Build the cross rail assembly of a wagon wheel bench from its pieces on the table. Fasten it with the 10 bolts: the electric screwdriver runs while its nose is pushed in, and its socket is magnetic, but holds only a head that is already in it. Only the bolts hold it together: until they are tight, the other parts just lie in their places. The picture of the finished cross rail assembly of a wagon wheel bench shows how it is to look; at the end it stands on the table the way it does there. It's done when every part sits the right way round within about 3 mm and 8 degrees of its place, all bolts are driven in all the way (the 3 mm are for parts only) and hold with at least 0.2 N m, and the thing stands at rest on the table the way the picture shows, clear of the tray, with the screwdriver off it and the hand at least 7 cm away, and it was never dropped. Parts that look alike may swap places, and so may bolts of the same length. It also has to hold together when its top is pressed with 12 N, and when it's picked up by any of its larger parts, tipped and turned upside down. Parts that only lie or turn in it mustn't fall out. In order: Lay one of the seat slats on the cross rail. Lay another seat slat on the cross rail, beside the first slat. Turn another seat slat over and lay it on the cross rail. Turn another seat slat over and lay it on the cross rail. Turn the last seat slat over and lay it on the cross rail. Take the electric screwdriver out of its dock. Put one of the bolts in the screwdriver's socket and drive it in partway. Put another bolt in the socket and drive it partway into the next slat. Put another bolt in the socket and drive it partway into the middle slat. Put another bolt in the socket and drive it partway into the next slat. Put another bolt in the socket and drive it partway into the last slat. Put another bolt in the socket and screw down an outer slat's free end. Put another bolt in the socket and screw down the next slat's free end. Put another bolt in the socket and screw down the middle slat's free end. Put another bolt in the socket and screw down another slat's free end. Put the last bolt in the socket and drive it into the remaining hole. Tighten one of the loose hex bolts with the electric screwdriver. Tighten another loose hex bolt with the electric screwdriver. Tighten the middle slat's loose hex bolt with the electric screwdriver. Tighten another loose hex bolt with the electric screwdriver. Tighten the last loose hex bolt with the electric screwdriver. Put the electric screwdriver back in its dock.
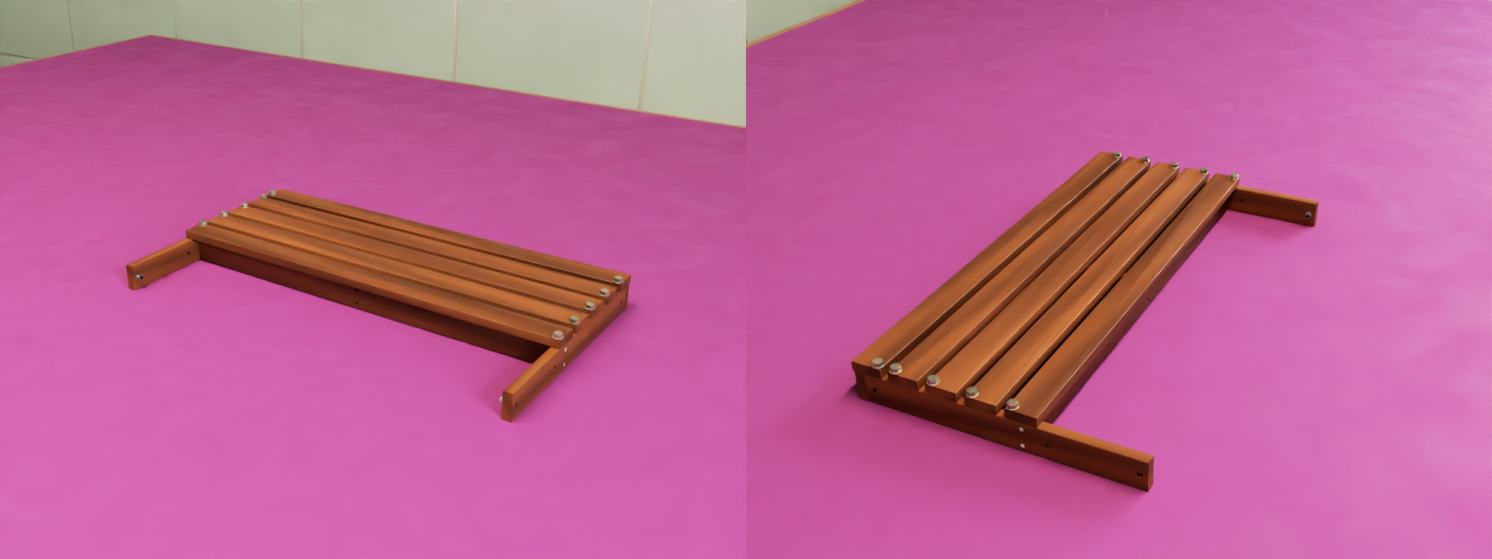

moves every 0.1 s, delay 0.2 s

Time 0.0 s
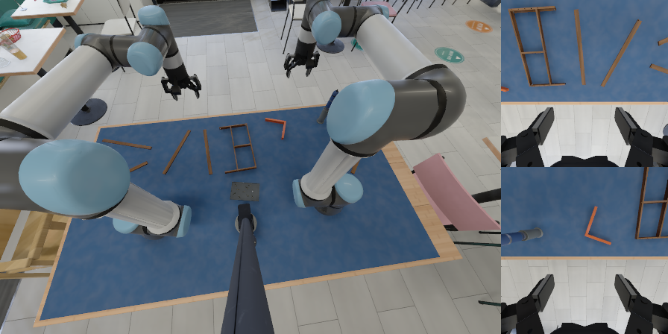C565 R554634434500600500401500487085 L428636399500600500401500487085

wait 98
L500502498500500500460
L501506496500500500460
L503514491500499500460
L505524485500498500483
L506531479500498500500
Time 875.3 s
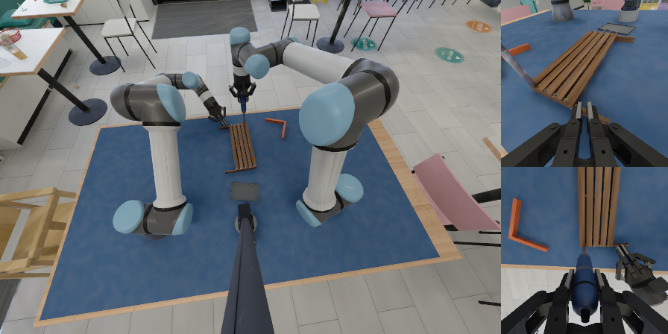C565 R488660424500600500402500482030 L458703420555552435421508439006

R485480498
R473486496
R462488493 L497502502
R456488492 L494498506501500500514
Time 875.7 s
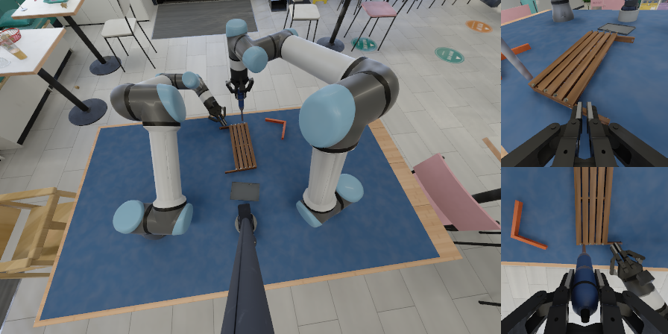C565 R482652422500600500402500482030 L458703420555552435421508439006

R455487493 L485492508502501500500
R456487493 L477486506503501500500
R463489494 L468488496506502501500
R470492494 L461494485508503502500
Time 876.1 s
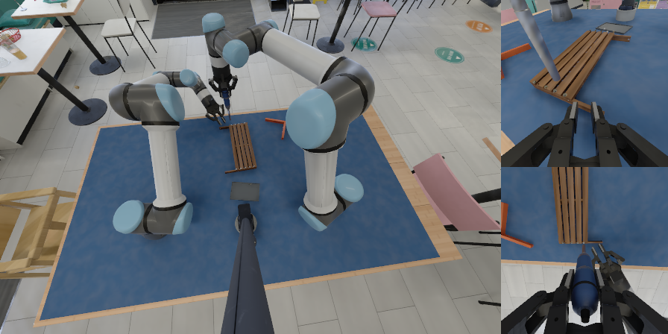C565 R463647419501600500402501482030 L452699423555554436420510440020

R480494496 L457497478510503502500
R487497498 L456499474510504503500
R494498500 L459499470511505503500
L464500465512505504500
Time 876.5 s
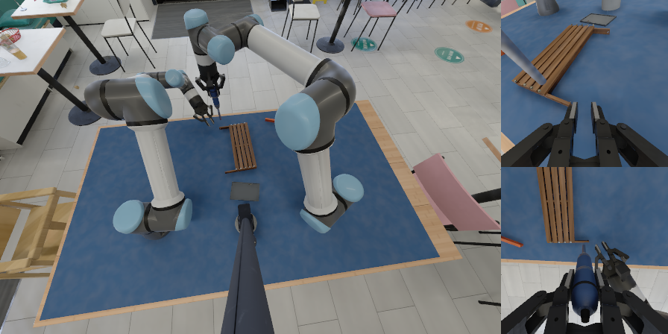C565 R453644417500600500402500482030 L434698414550564441417515446020

L473500458513506504500
L485501453512506505500
L496500450512506505500
L507499450512506505500
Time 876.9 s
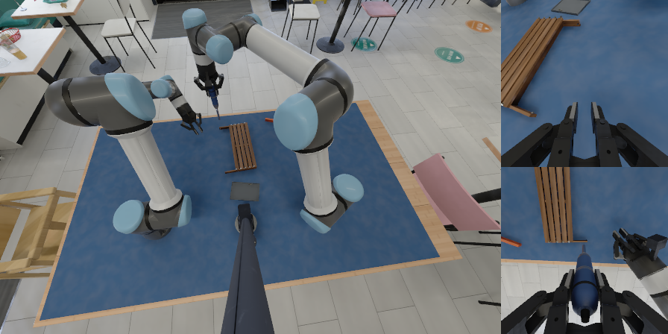C565 R453645417500600500402500482030 L422698396543575450413520456020

L516499451511506505500
L521500454510506504500
L527499455510506504500
L531499459509506505500
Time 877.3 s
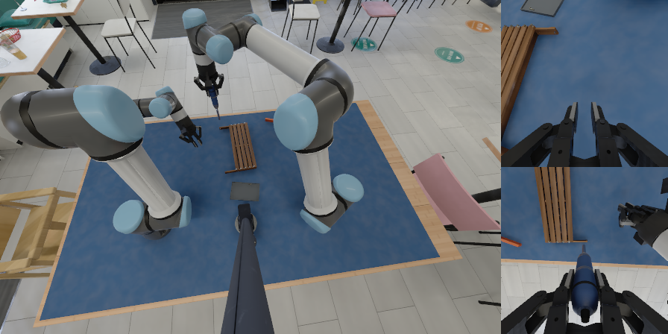C565 R453645417500600500402500482030 L428698375534585460408521467020

L534499462509506505500
L535499465509506504500
L539499468509506504500
L542499470509506504500
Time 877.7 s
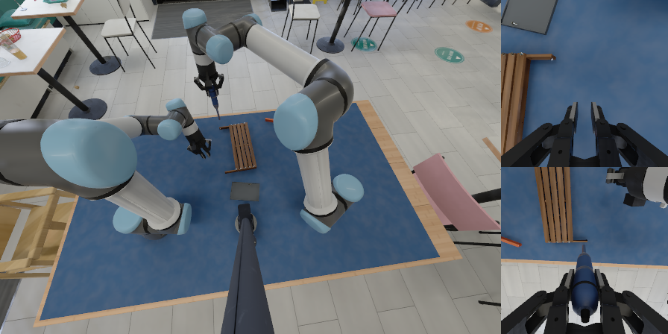C565 R453645417500600500402500482030 L442698358525592470404519478020

L543500473508506504500
L545500476508506504500
L547500477508506504500
L547500477508506504500
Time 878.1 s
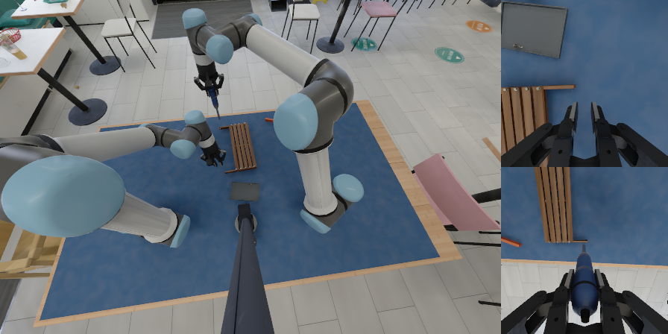C565 R453645417500600500402500482030 L461698346515597481401513490020

L547500477508506504500
L547499478508506504500
L544500480507505504500
L542502481506505504500
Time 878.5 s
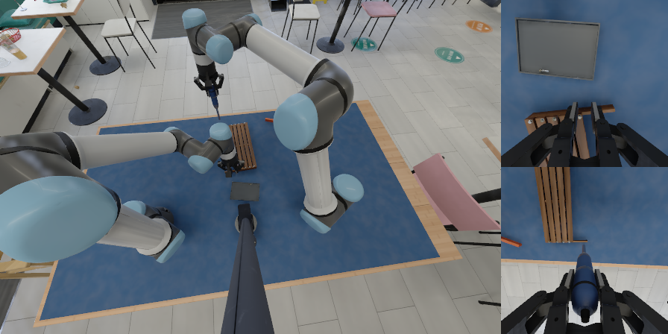C565 R453644417500600500402500482030 L481698336506599492400506500020

L535507484505504503500
L524512489503503502500
L514514495502502501500
L505511499
